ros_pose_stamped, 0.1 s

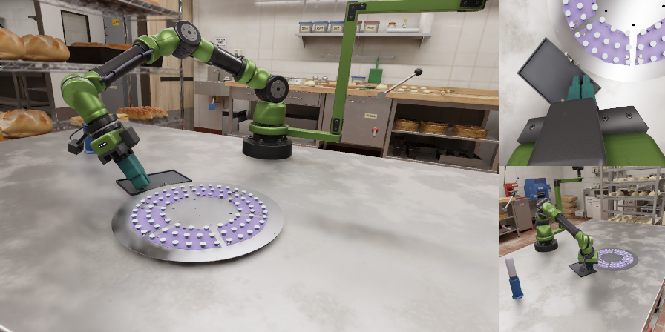R 460 -130 21, -22 46 -86, 90 44 1, 6. Camera 933 319 263, -88 -36 -30, -39 92 5
pose: {position: {x: 0.4604, y: -0.1301, z: 0.0205}, orientation: {x: -0.511, y: -0.818, z: -0.142, w: 0.220}}
gripper: {position: 0.0064}

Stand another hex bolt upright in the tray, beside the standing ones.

pose: {position: {x: 0.4608, y: -0.1289, z: 0.0316}, orientation: {x: -0.538, y: -0.804, z: -0.142, w: 0.210}}
gripper: {position: 0.0072}
